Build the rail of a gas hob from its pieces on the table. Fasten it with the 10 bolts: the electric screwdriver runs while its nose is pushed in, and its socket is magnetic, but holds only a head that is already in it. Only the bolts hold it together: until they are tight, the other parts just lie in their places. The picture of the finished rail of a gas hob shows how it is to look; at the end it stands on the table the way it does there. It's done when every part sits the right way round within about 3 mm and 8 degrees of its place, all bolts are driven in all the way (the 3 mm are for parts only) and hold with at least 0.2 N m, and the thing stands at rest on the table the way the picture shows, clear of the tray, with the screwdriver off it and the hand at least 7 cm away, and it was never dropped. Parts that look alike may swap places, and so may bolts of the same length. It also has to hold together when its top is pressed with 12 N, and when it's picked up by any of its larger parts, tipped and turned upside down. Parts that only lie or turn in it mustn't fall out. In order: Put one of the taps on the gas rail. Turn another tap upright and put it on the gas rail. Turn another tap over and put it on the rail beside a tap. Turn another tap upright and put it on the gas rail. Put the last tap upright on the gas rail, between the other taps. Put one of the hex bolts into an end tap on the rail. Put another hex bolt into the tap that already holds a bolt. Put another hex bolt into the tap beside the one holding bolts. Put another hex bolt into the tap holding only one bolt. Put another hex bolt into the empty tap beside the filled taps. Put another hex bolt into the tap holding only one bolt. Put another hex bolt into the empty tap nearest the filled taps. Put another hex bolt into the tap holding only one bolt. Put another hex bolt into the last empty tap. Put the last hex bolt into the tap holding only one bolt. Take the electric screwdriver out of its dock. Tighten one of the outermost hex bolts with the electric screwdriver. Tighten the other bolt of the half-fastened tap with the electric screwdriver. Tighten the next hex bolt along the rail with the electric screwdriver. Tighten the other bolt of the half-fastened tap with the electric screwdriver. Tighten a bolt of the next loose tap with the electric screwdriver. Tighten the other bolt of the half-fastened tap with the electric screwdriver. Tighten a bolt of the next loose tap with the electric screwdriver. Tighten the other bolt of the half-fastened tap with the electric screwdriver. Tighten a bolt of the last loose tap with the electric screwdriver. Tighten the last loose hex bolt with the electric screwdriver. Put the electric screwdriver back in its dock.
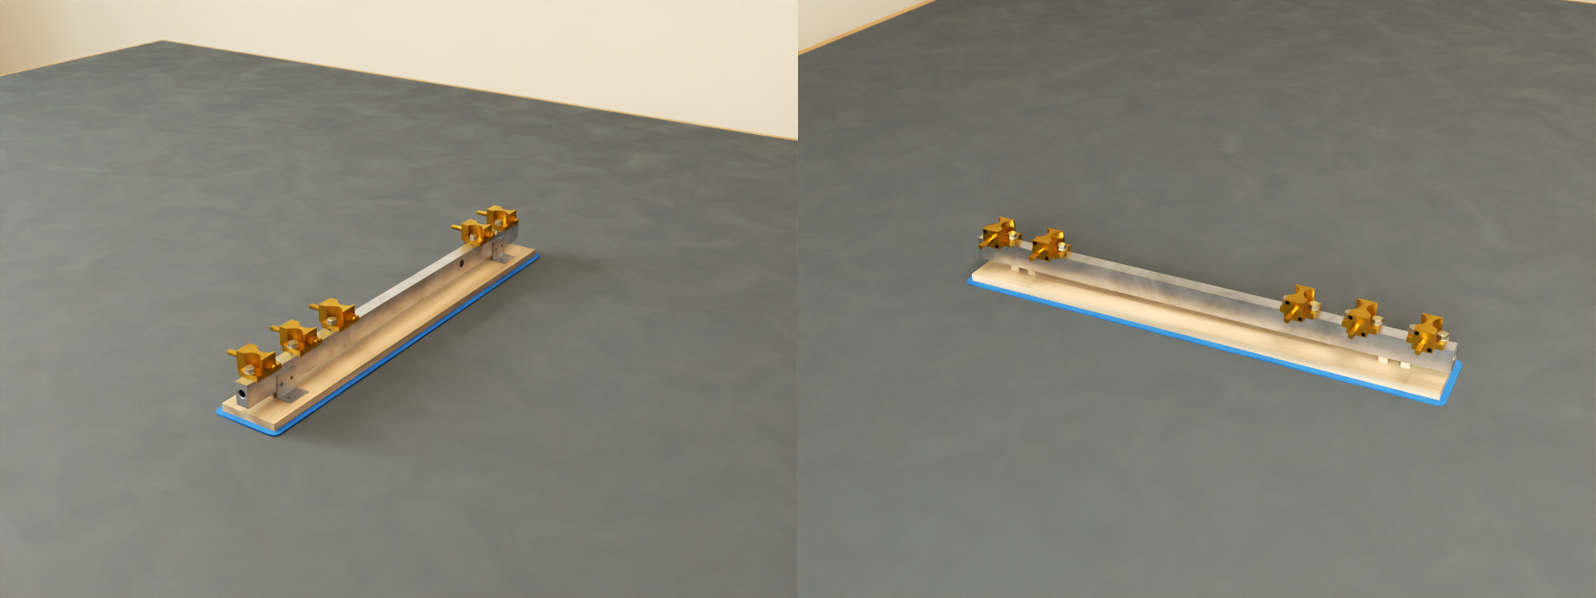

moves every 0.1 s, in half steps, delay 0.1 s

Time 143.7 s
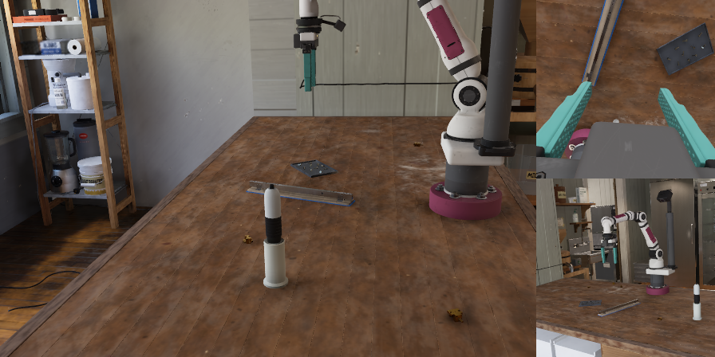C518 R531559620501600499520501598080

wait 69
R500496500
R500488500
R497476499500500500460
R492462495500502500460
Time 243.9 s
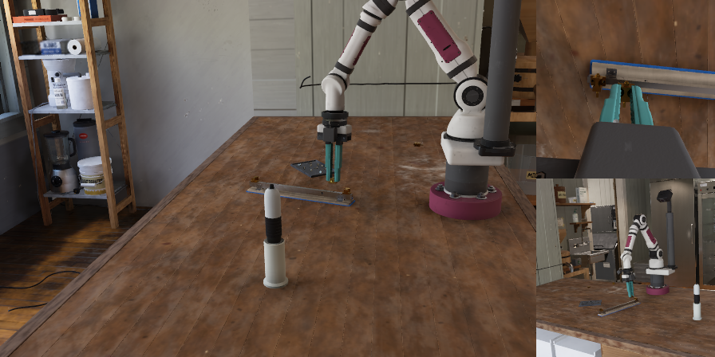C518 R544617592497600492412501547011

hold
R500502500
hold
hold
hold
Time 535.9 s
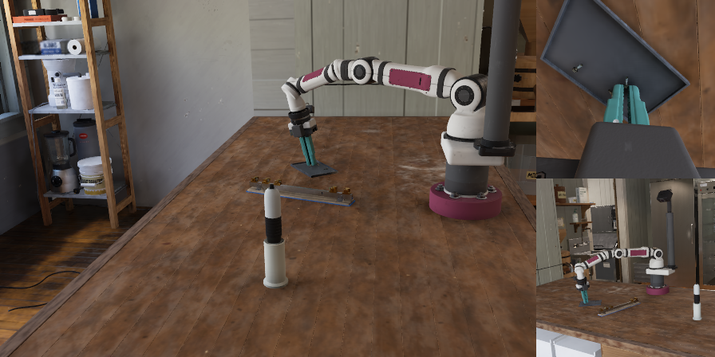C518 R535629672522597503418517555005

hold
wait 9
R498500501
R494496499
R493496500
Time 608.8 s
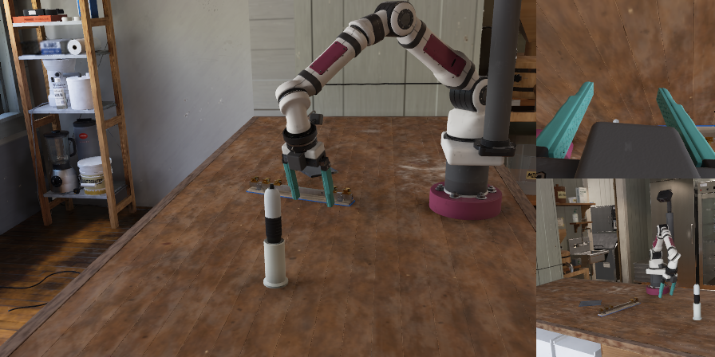C518 R525607528515596525418498558076

R468468409466506524500
R466464406467506523500
R465464408469508522500
R465464415470508519500
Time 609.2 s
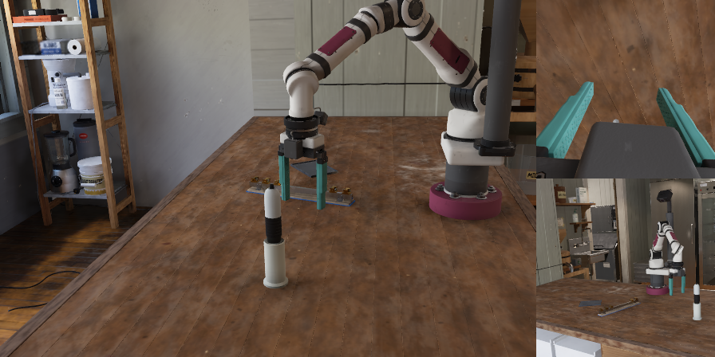C518 R519601510499600502421497562076

R469472429473506517500
R476484444479506511500
R483492459485504507500
R487498473492502505500
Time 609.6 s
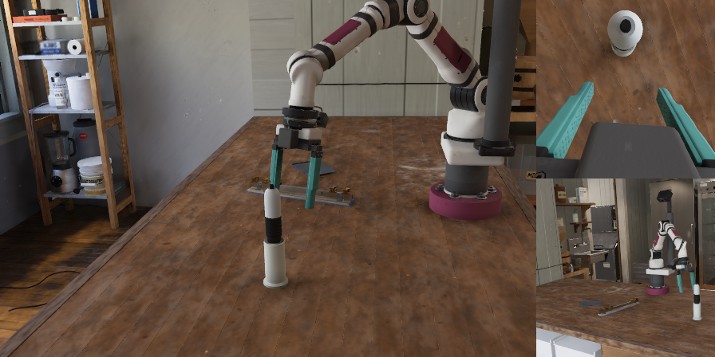C518 R513595495487598485425500566076

R492502484495500503500
R495504489
R498504494498500501500
hold
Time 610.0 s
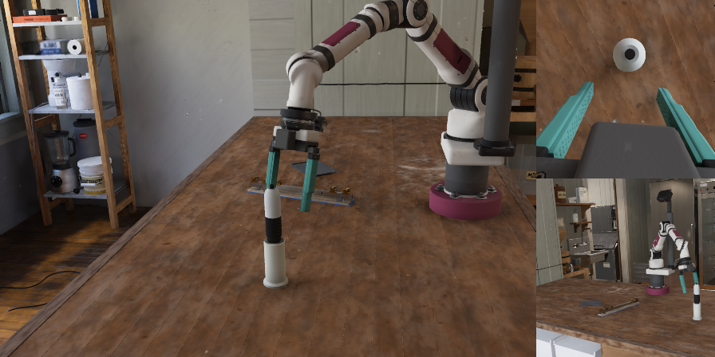C518 R511595490485597481425501567076

hold
hold
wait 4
R497502499
R493508493
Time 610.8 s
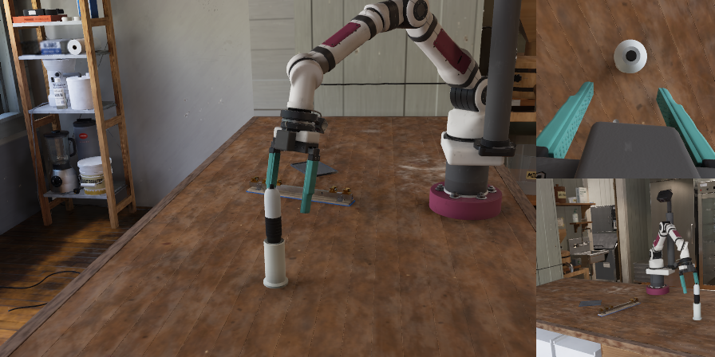C518 R511595490484597481425501567076

R487516487500500500466
R481530477
R476536473
R476536473
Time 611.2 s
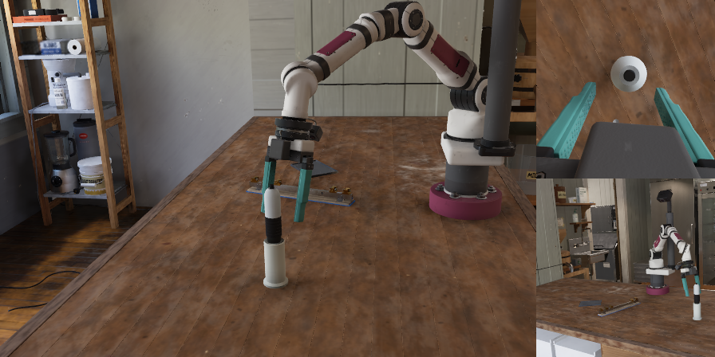C518 R507599487485597481425501567063

R479532478
R484524482
R489516486
R492510488
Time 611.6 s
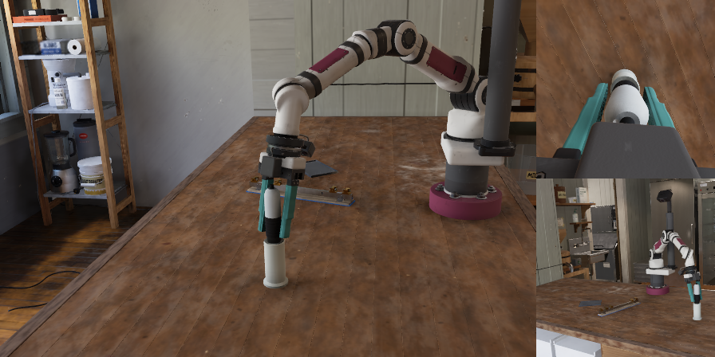C518 R504605482485597481425501567042

R496506493
R498502497
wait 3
R500500500500500500460
R500500500500500500460
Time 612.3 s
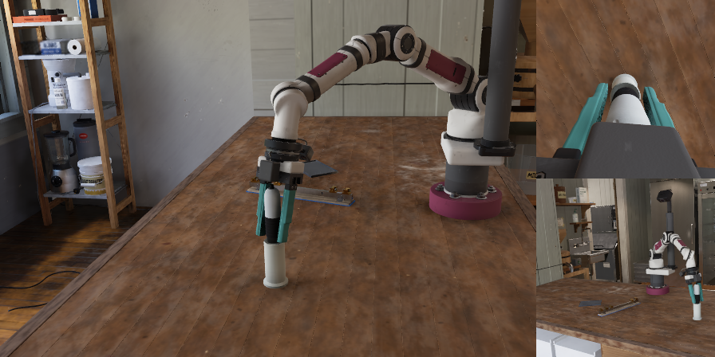C518 R503606481484597481425501567042

R500500500500500500460
R500500500500500500465
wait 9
R500494500
R498482501
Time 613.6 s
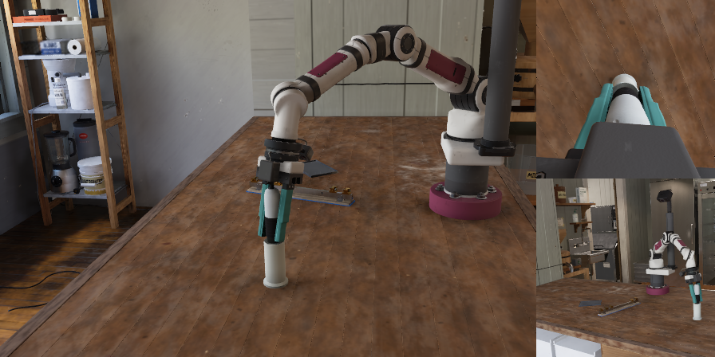C518 R503606481484597481425501567030

R497464499
R497446499
R499432498
R497418499
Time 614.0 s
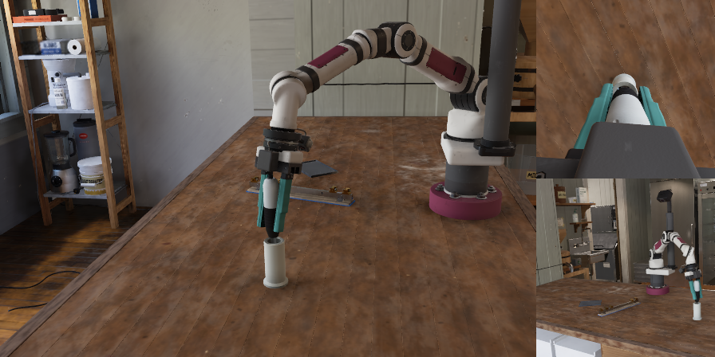C518 R502600481484597481425501567030

R494414506
R491414523
R485432547502498499500
R480460577503496498500
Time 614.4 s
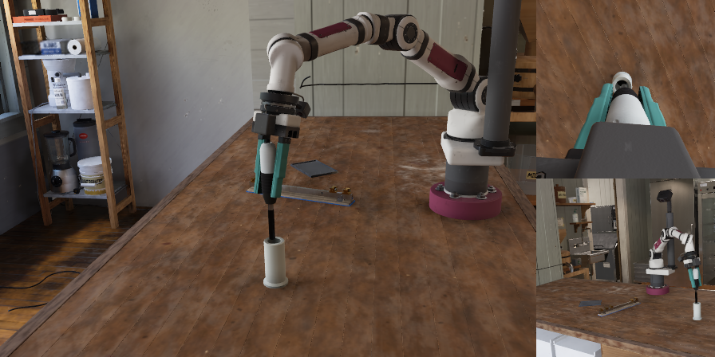C518 R501583483484597481425501567030

R480482598503494498500
R488490607503494498500
R494496610503496498500
R499500610503496498500
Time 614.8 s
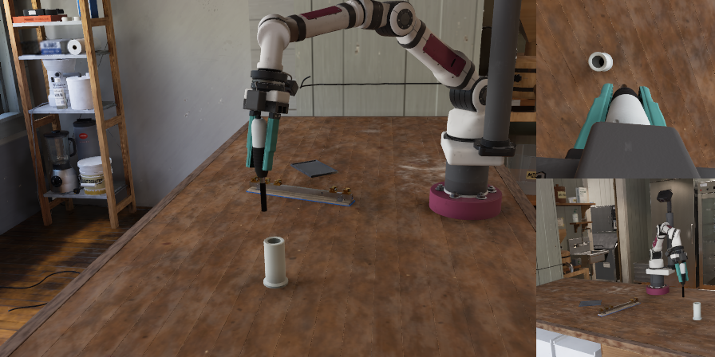C518 R498577501486597481423501564030

R505502608503496498500
R513502606502496496500
R518504607502496496500
R523508606502496499500
